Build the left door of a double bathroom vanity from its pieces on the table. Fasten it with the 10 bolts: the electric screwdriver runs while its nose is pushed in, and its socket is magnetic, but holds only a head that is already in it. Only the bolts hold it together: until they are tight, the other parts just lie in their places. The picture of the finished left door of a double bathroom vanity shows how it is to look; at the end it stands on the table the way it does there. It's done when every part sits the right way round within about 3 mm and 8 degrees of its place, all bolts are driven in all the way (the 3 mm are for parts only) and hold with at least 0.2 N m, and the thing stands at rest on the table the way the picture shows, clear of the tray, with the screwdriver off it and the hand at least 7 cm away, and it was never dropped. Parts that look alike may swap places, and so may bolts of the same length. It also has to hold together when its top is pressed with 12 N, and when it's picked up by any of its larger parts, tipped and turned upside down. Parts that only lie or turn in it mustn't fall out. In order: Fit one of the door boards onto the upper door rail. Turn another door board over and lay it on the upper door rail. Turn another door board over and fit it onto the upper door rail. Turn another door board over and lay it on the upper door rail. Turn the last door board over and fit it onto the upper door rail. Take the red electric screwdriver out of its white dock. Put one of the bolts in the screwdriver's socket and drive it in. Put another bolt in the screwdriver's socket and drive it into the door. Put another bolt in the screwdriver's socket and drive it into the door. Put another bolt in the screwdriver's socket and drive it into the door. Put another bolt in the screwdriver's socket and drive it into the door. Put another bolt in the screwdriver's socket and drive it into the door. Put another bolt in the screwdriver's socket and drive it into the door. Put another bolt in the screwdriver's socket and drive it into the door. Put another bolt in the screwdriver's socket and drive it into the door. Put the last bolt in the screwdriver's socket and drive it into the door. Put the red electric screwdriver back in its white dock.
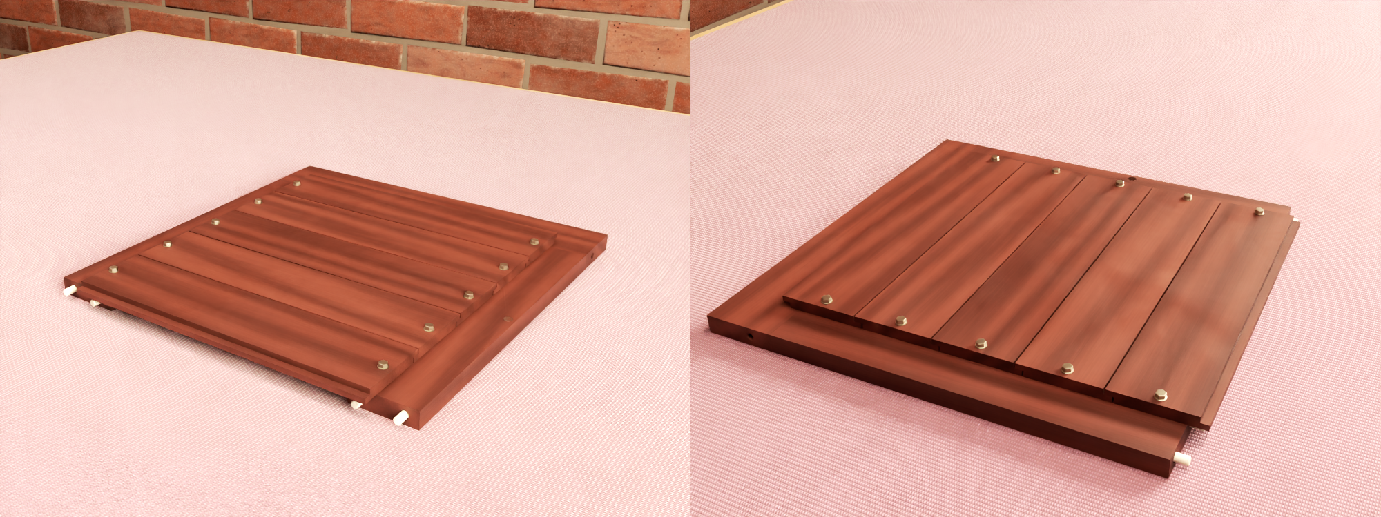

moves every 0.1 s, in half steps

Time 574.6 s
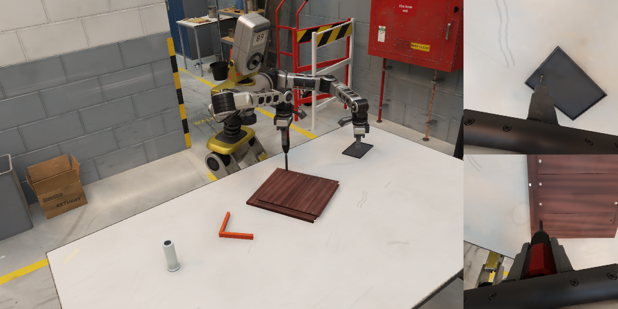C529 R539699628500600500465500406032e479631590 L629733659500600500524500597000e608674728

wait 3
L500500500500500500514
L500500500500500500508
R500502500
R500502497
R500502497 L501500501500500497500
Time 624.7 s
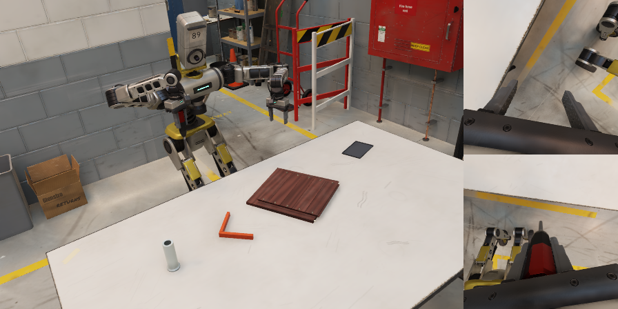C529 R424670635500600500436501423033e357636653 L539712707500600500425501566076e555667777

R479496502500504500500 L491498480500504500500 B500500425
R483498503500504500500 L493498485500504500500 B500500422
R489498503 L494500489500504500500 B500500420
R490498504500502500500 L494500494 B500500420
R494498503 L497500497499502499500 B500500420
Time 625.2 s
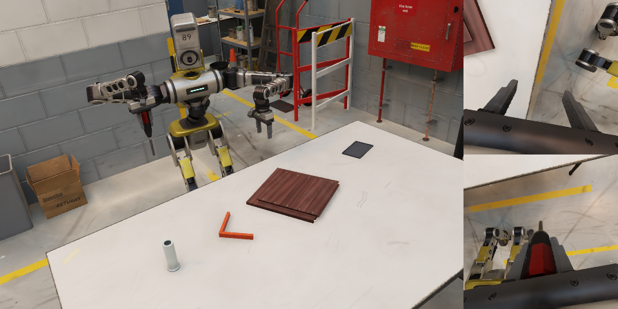C529 R384670644501600500414501448033e326638681 L516712673500600500451500587076e553667734

R500496500 B500500422
R503496497 L501498501 B500500425
R507498496 L506498506500498500500 B500500429
R510498496499498501500 L509500508500496500500 B500500433
R514498494499496501500 L513500510500496500500 B500500439
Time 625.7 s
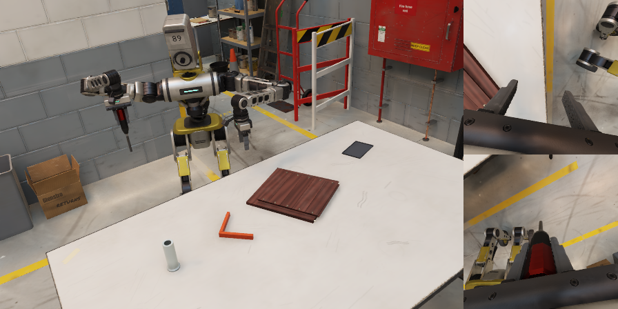C529 R355670660500600500404500474033e310637712 L491712653501600500476501597076e543667701

R515498490500494500500 L517500511500496500500 B500500445
R519498485501494499500 L520500511500494500500 B500500453
R521496484500494500500 L521500512500494500500 B500500461
R524496481500494500500 L526500514500494500500 B500500470
R525498480500492500500 L530500515500492500500 B500500479
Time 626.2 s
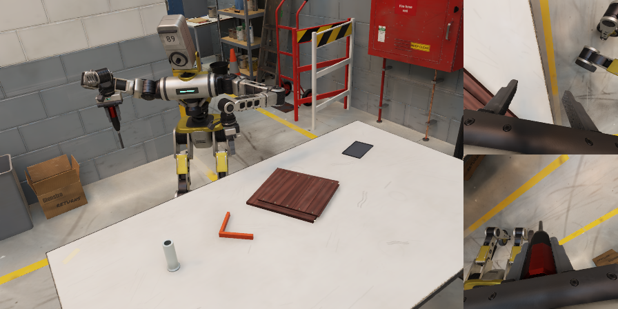C529 R345669669501600500401501485033e307634727 L478711646501600499488501599076e537667687

R524498478500492500500 L531500513500492500500 B500500488
R525498477500492500500 L530500515501492501500
R522498480500492500500e521488481 L527500512501492501500
R517498485 L521502509e516498518
R510496493499498501500 L510500507500498500500
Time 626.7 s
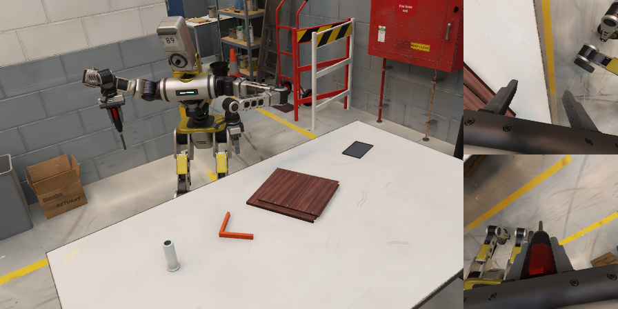C529 R349670665501600500402501480033e310632724 L483712648500600500484500599076e541667691

L503496503
L501500501
R501498499
hold
hold
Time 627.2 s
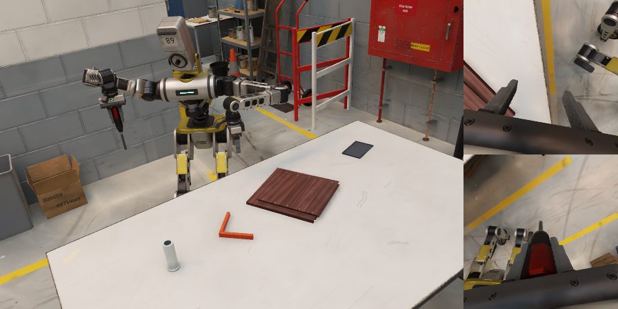C529 R350670665500600500402500480033e311631724 L484712649500600500483500599076e541666692

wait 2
B501500501
R503498497 L503500503 B506500506
R510498493500498500500 L511500505500498500500 B515500515
R518498484500494500500 L521502509500494500500 B525501525
R525500477500492500500 L526502514500492500500 B535501534
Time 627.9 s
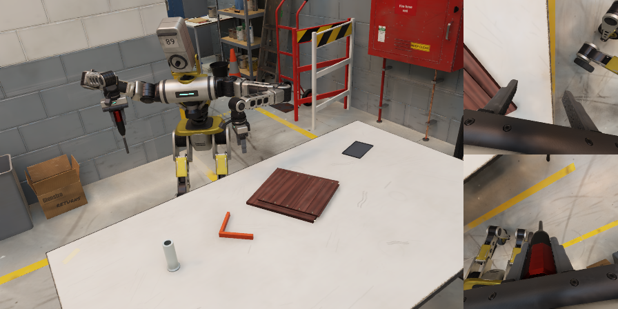C529 R357669651500600499404500472033e313630711 L492712646500600499475501597076e545666693

R528500480500492500500 L529500516500492500500 B544501543
R526498481500492500500 L524500518501492501500 B552502550
R525498482500492500500 L522502518501492501500 B557503556
R522498485500494500500 L520502517500494500500 B562504561
R520498491500496500500 L516500515500494500500 B565504564
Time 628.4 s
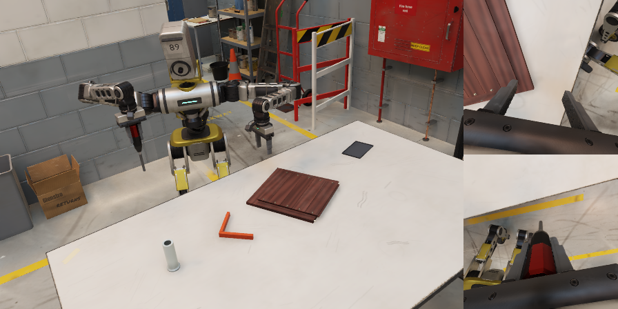C529 R387669604501600500415500447033e329628656 L518711637500600499449501586076e557666696

R514498494500496500500 L510500510 B566504566
R508498497 L504502507 B566504566
L503500506 B565504564
L500500500 B562504561
R494498503 L498500496 B558503557
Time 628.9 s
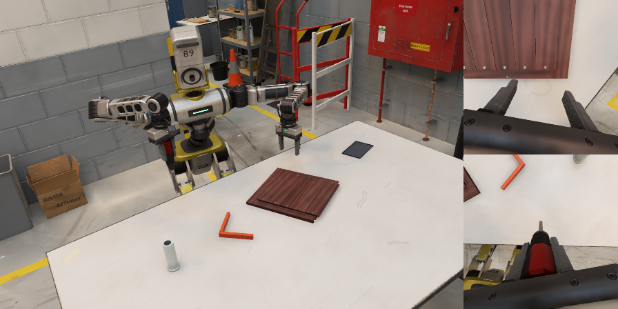C529 R427670562500600500432500427033e359628598 L545712628500600500429500571076e568666696

R489498503500502500500 L497500492500502500500 B552502551
R483496503500504500500 L493500487500504500500 B544502544
R477496503500506500500 L491500480501506499500 B536502536
R473496505497506500500 L491498478500506500500 B527501527
R469498504499508499500 L490498473500508500500 B517500517
